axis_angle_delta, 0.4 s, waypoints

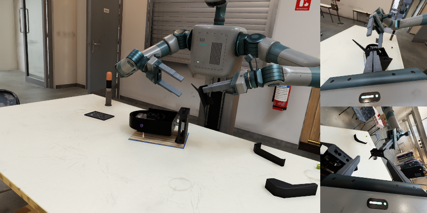R 586 100 274, -14 92 -37, 59 37 71, 104. L 572 223 283, 13 -92 -36, -92 -25 30, 1. Base. Camera 1547 690 475, -79 -56 -26, -60 80 8

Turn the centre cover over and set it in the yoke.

right position: 0.4 3.3 3.6; rotation: 0.95 -0.29 0.10 21.7
left position: 1.0 -2.3 5.6; rotation: -0.94 0.31 0.14 21.9; gripper: 0.0
base: 0.0 0.0 0.0
